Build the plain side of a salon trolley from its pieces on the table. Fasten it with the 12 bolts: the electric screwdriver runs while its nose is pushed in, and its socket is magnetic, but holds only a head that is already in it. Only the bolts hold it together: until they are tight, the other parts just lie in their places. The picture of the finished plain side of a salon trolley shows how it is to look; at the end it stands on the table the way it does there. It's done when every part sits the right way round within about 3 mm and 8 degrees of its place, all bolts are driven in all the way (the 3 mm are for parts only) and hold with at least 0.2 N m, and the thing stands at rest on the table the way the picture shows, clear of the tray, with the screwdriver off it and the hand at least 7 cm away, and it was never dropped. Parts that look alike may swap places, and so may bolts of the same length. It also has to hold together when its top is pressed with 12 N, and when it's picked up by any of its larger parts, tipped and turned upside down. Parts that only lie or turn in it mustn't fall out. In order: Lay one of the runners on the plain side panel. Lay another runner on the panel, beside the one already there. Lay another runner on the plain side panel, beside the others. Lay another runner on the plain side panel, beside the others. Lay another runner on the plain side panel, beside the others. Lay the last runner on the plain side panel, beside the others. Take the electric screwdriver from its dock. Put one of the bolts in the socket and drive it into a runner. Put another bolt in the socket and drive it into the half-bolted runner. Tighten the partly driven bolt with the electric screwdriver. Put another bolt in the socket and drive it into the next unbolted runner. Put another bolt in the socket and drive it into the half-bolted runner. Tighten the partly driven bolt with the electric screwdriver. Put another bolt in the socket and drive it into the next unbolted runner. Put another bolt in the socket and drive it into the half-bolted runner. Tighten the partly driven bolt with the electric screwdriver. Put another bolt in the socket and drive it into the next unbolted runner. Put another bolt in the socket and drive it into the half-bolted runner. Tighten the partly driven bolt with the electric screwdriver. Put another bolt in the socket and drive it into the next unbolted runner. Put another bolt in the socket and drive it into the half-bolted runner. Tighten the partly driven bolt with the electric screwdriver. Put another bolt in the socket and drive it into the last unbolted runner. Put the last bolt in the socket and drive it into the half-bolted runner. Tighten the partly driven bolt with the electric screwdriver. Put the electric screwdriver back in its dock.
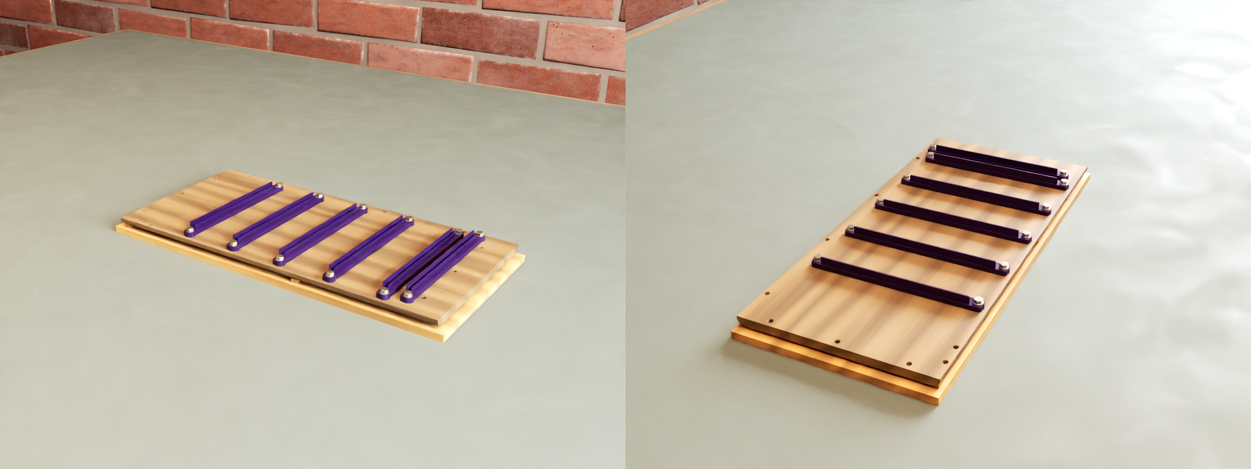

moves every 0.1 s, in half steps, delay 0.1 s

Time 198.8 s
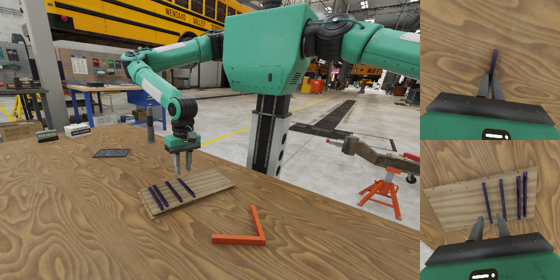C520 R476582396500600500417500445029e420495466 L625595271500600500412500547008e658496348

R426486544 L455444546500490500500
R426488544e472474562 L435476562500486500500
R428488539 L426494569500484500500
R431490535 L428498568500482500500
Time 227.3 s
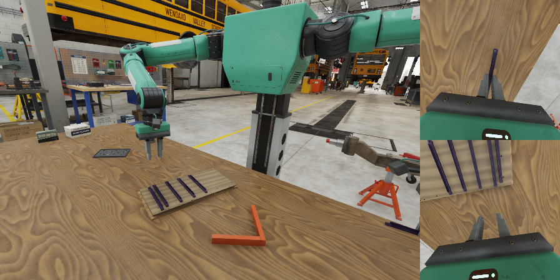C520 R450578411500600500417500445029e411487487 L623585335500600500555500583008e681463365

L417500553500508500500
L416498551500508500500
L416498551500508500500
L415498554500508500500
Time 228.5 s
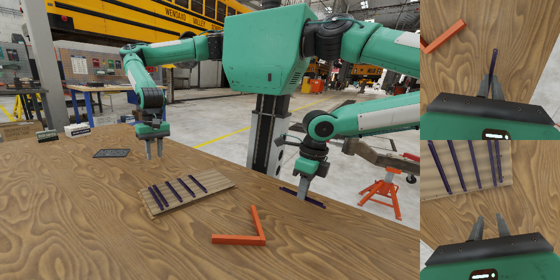C520 R450578411500600500417500445029e411487488 L565585369499600500570500571008e649505346

L417498549500508500500
L420500550500508500500
L420502550500508500500e404550493
L418500550500508500500
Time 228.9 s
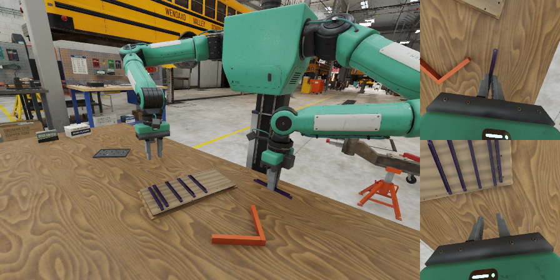C520 R450578411500600500417500445029e411487488 L549585379500600500574500568008e634515344

L415498550498508501500
L417498549500508500500
L418498550501508502500
L416496551501508502500
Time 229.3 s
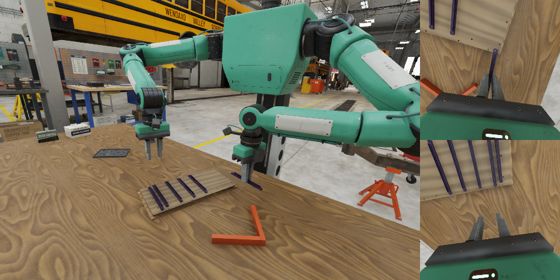C520 R450578411500600500417500445029e411487487 L528585391500600500578500562008e607527346

L415496550500508500500
L414498548500508500500
L421502542499508503500
L433516536499506503500
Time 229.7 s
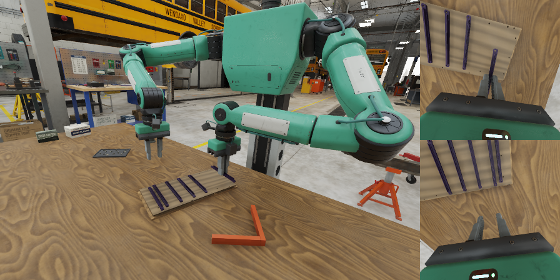C520 R450578411500600500417500445029e411487488 L511585400500600501581499558008e590531350

L454530529500504500500
L479534517
L496526506501502502500
L503512501
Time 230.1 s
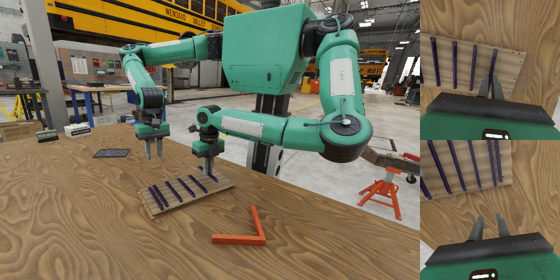C520 R450578411500600500417500445029e411487488 L500592406500600500583500555008e578535356

hold
hold
hold
hold
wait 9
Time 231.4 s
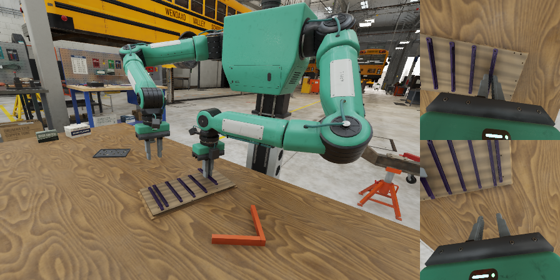C520 R450578411500600500417500445029e411487488 L500593406500600501584500555008e579535356

L503500501
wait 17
L504502498
L506508499499500498500
L506512499
L506512499
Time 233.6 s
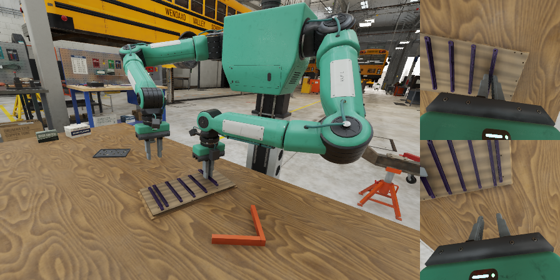C520 R450578411500600500417500445029e411487488 L501594406500600500584500555008e579535356

L504510500500498500500
L504508503
hold
L503500501
